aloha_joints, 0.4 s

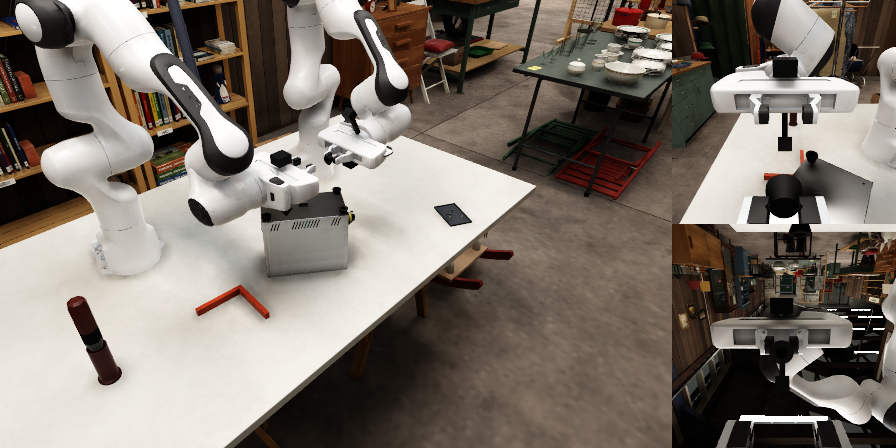R joints -3 -5 20 147 105 81 36, 450 -43 332, 0 100 1, -100 0 0, 38. L joints -14 -6 30 147 100 78 38, 453 60 316, -1 -99 -10, -100 1 0, 18. Camera 1175 -676 847, -57 58 -58, 72 70 0
[-0.251, -0.109, 0.529, 2.571, 1.753, 1.366, 0.667, 0.22, -0.047, -0.090, 0.357, 2.572, 1.837, 1.410, 0.637, 0.47]

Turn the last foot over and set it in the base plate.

[-0.190, -0.071, 0.572, 2.542, 1.898, 1.370, 0.630, 0.19, -0.047, -0.090, 0.357, 2.572, 1.837, 1.410, 0.637, 0.47]
